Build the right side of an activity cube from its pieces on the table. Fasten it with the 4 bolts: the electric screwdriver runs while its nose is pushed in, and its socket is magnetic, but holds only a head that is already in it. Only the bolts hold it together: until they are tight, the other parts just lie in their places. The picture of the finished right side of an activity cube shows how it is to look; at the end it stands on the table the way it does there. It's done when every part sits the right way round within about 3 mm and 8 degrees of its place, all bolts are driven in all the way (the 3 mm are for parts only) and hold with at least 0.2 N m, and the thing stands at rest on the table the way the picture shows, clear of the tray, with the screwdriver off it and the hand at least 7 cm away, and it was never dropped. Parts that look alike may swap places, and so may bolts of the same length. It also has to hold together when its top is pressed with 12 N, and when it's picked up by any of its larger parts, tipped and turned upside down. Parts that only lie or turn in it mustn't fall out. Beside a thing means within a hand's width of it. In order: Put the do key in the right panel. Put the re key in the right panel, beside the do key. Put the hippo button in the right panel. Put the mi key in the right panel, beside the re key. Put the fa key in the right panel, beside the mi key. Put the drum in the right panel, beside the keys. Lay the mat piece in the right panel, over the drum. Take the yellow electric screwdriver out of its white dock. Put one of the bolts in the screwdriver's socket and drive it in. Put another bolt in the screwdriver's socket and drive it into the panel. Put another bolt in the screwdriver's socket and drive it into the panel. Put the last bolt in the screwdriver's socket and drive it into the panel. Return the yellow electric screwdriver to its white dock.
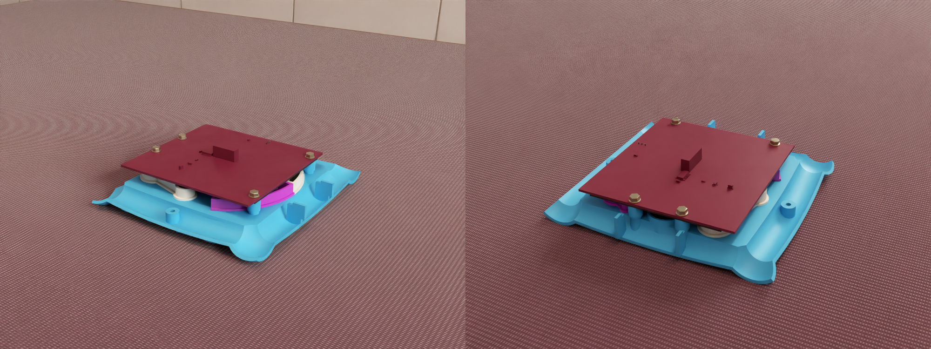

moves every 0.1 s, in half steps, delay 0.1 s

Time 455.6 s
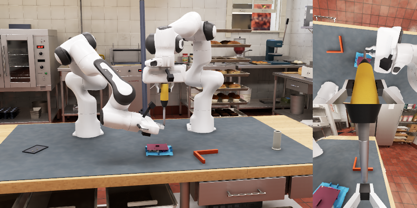C512 R504615636595522523524500403000e393527687 L505574636500600499403500475037e553504746

hold
hold
R497500497
hold
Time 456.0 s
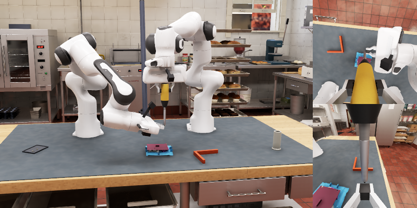C512 R504615636595522523524500403000e393527687 L505574636500600499403500475037e553504746

hold
hold
hold
L498498500
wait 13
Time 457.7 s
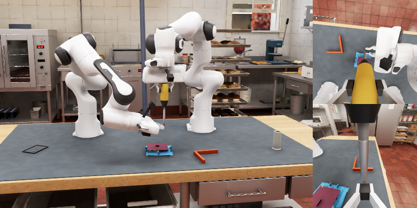C512 R505615636595522523524500403000e393527687 L505574636500600499403500475037e553504746

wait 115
R493502497
R474504494
R452508488
R435506484
R425506484 L497498505
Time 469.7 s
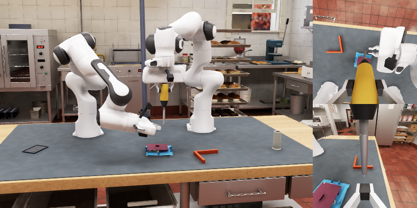C512 R499616634595522523524500403000e391526688 L505574636500600499403500475037e553504746

R411508487504502501500 L488502521
R411508496511504504500 L478510538500496500500
R430506510522508507500 L470522556500492500500
R452502521531512509500 L462534568500490500500
